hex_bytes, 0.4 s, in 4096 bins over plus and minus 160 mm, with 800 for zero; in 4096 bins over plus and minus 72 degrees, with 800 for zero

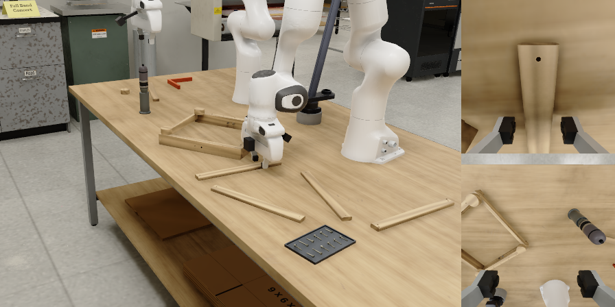R -299 327 1856, 0 100 0, -52 0 86, 80. L 108 635 1472, 0 100 0, 45 0 -89, 46. Camera 658, 1 38 92, 100 -3 0

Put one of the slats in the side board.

8007FF8008008008000008028078488008008006CC
